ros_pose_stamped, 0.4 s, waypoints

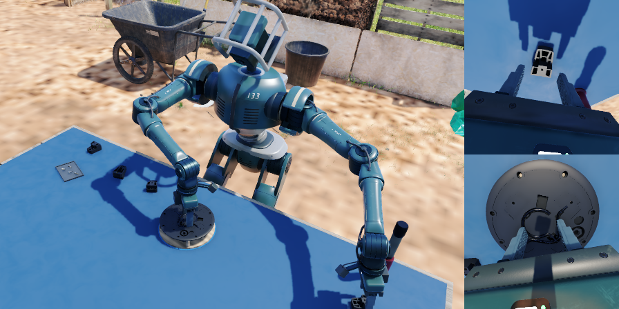R 482 21 52, 0 0 -100, 69 73 0, 54. L 468 636 55, -7 16 -99, -91 -41 0, 60. Base. Camera 1257 552 980, -74 -36 -57, -48 87 7
right_pose: {position: {x: 0.4817, y: 0.0206, z: 0.0524}, orientation: {x: -0.369, y: -0.929, z: 0.000, w: 0.001}}
right_gripper: {position: 0.0543}
left_pose: {position: {x: 0.4676, y: 0.6363, z: 0.0552}, orientation: {x: -0.837, y: 0.541, z: 0.070, w: 0.048}}
left_gripper: {position: 0.0597}
base: {forward: 0.0000, left: 0.0000, turn_left: 0.000}

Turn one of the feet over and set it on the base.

right_pose: {position: {x: 0.4818, y: 0.0206, z: 0.0523}, orientation: {x: -0.369, y: -0.929, z: 0.000, w: 0.001}}
left_pose: {position: {x: 0.4647, y: 0.6402, z: 0.0264}, orientation: {x: -0.848, y: 0.523, z: 0.071, w: 0.046}}
base: {forward: -0.0001, left: -0.0002, turn_left: 0.000}
